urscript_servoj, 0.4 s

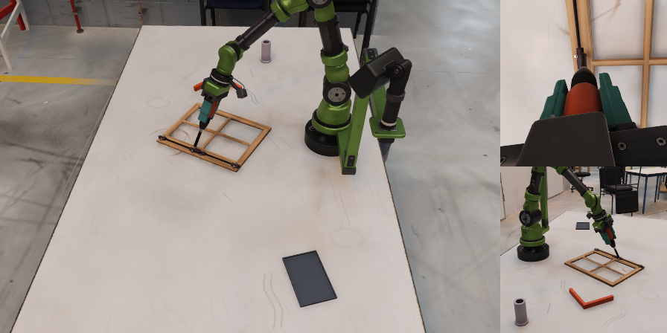R joints 6 10 5 123 21 32 -9, 407 43 126, 37 23 -90, -35 -86 -36, 37. Camera 219 1229 1043, 3 -72 -69, -100 -4 -1
servoj([0.0999, 0.1795, 0.0823, 2.1521, 0.3660, 0.5585, -0.1501])
rq_move(154)

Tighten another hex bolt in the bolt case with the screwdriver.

servoj([0.0216, 0.1827, 0.0406, 2.0533, 0.1387, 0.7061, 0.0402])
rq_move(255)
